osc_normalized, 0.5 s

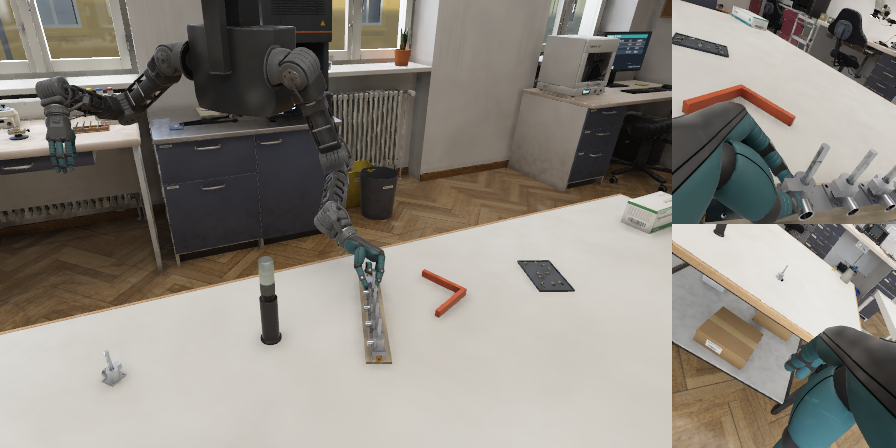R 440 -331 233, 0 0 -100, 70 72 0, 96, tips 15 -12 123, 21 106 124, 4 106 125, -13 107 122. L 373 633 43, 72 35 -60, 44 -90 0, 2, tips 16 -33 124, 16 -57 126, 7 -45 63, -10 -43 56. Base. Camera 1230 928 685, -80 -37 -46, -43 90 1

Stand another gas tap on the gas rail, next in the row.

[0.000, 0.000, 0.000, 0.000, 0.000, 0.000, -1.00, 0.000, 0.000, 0.000, 0.000, 0.000, 0.000, 0.000, 0.000, 0.000, 0.000, 0.000, 0.000, 0.000, 0.000, -0.013, 0.000, 0.000, 0.000, 0.92, -0.015, 0.125, 0.038, -0.018, -0.115, 0.042, 0.000, 0.000, 0.000, 0.000, 0.000, 0.000, 0.000, 0.000, 0.000]
